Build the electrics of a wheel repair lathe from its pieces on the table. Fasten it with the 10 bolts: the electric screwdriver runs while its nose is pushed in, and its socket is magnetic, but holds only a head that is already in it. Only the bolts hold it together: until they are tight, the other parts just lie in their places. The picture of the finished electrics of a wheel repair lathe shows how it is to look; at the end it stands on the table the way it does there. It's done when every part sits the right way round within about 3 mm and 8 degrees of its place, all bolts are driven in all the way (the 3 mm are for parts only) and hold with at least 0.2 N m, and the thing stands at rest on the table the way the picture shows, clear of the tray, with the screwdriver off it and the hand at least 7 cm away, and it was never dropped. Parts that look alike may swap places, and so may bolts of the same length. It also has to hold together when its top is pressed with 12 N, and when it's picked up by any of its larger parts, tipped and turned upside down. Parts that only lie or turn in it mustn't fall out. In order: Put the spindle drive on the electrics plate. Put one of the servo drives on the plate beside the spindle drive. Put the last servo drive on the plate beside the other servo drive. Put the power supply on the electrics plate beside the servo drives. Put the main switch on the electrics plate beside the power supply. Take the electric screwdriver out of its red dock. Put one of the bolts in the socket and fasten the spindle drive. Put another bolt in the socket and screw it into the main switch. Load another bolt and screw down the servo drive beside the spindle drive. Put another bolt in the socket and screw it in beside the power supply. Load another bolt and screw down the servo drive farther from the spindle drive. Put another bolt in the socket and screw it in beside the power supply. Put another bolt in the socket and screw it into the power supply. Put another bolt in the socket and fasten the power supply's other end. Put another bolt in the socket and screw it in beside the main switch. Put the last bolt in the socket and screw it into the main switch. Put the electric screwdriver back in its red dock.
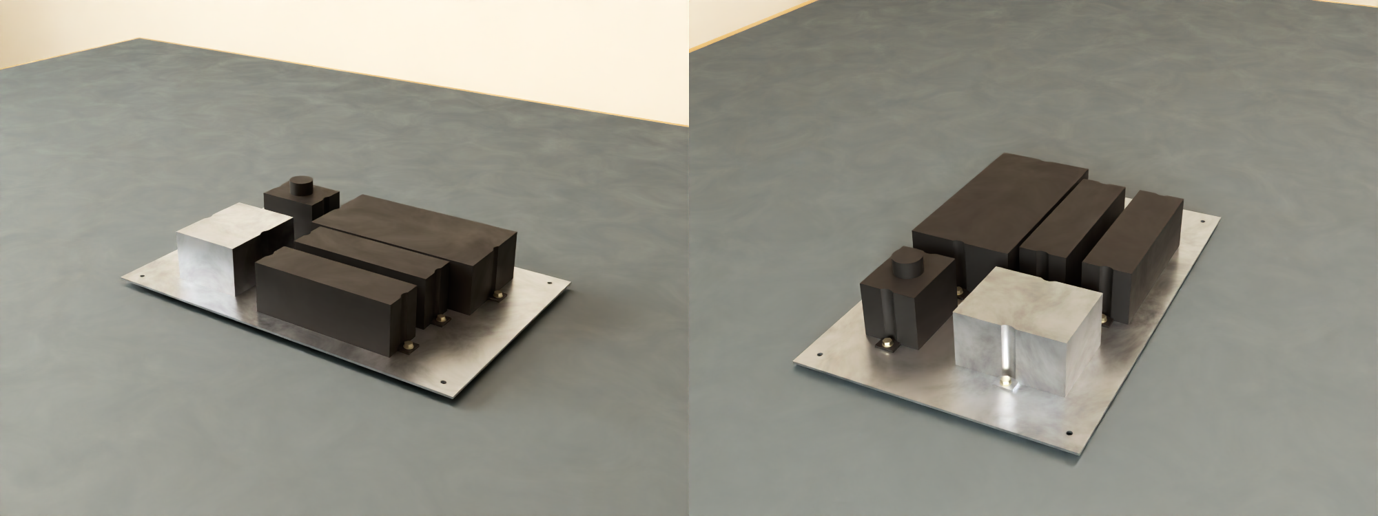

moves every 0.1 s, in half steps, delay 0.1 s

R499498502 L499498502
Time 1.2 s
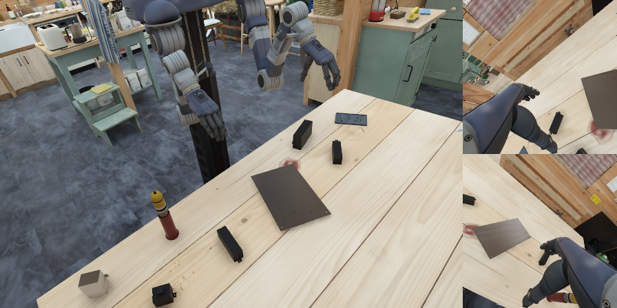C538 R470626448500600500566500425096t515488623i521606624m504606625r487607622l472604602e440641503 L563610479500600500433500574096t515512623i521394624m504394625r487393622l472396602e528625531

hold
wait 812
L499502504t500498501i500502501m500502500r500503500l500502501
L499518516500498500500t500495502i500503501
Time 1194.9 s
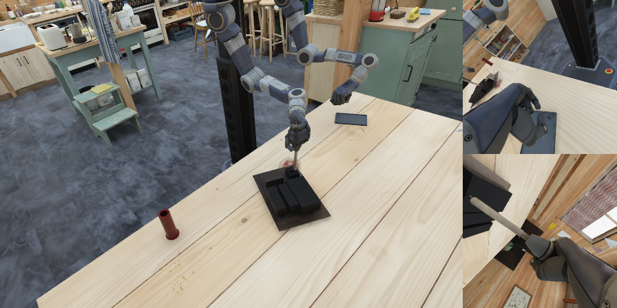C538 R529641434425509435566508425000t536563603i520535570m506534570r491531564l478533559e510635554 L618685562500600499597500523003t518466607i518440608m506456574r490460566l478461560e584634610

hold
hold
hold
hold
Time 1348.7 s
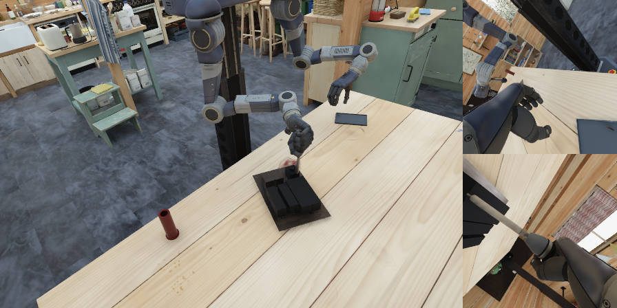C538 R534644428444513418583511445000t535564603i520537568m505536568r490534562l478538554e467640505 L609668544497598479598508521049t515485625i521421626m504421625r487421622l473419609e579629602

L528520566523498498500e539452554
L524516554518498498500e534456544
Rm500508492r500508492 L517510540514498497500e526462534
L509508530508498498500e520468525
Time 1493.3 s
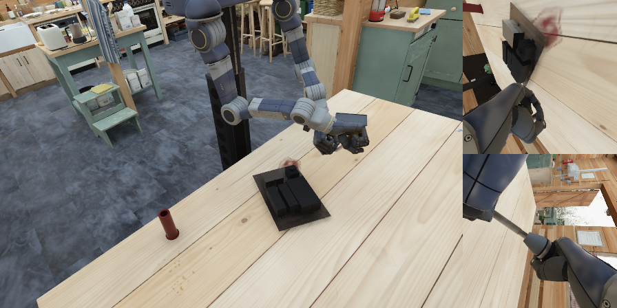C538 R589650424534564431593485533000t535564603i520537569m505536568r491533562l477537554e489638494 L582674460569558456571456555000t518458606i520450607m507456567r490458560l478460554e573637570

Lt499509501i498490502m499500506r500500503
R498496503 Lt499507501m500501504r500500502l500500502
Lt500503500m500500502r500500502
L499500502i500499500m500500501l500500502
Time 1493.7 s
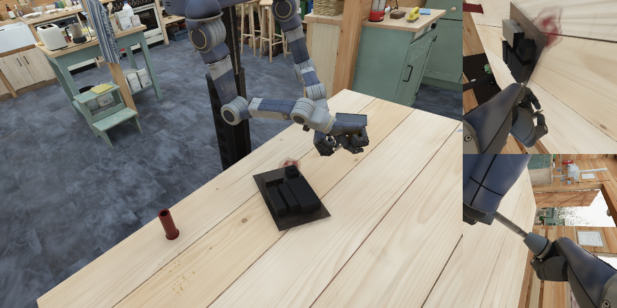C538 R589650424534564431593485533000t535564603i520537569m505536568r491533562l477537554e488638494 L583674460569558456572456555004t518467606i518439608m506456574r490458564l478461558e573637570

R499494502 Lr500501501
R499490497 Lt500499500r500501501
R500484493 Lr500501501l501500501
R498480489
R498480489
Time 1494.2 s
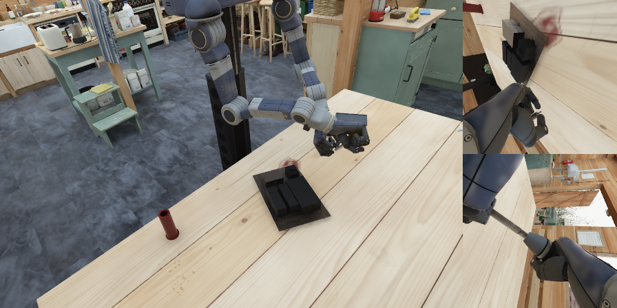C538 R589648423534564431593485533000t535564603i520537569m505536568r491533562l477537554e490638493 L583674460569558456572456554004t518467606i518439608m506456575r490459566l479461559e573637570

R499488494
hold
hold
hold
hold
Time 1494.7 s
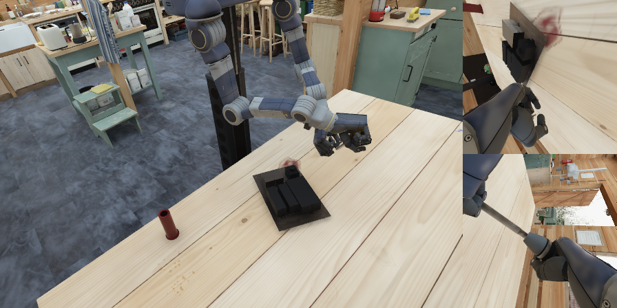C538 R589647422534564431593485533000t535564603i520537569m505536568r491533562l477537554e490637493 L583674460569558456572456554004t518466606i518439608m506456575r490460566l479461560e573637570

hold
hold
hold
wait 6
Rl502501500
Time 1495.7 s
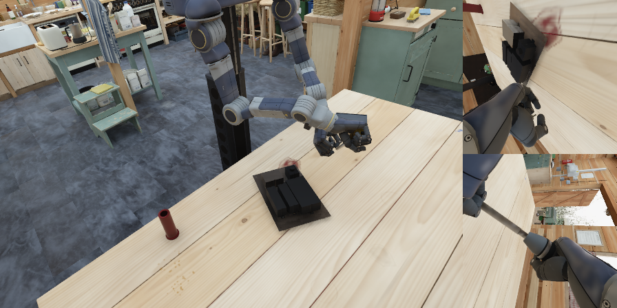C538 R589647422534564431593485533000t535564603i520537569m505536568r491533562l477537554e490637493 L583674460569558456572456554004t518466606i518439608m506456575r490460566l479461560e573637570

hold
hold
hold
hold
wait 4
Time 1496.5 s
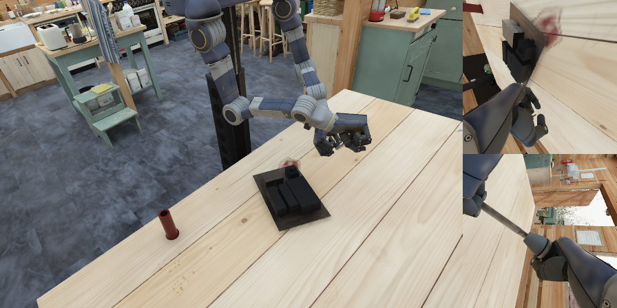C538 R589647422534564431593485533000t535564603i520537569m505536568r491533562l477537554e490637493 L583674460569558456572456554004t518466606i518439608m506456575r490460566l479461560e573637570

hold
Ri500507488
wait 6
Ri501508489
hold
